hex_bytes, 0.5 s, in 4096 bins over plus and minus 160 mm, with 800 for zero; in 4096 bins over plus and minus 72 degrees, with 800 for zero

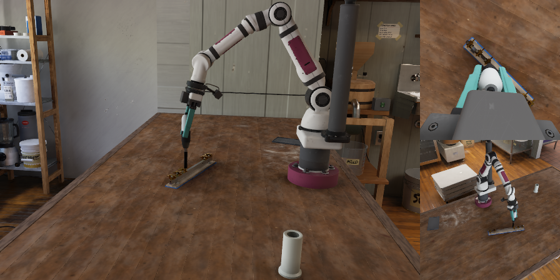R -78 308 1270, -23 97 -8, -25 3 97, 30. Camera 470, 1 25 97, 100 -2 0

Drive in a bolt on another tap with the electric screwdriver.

9146E47E48097FB7CFBF7
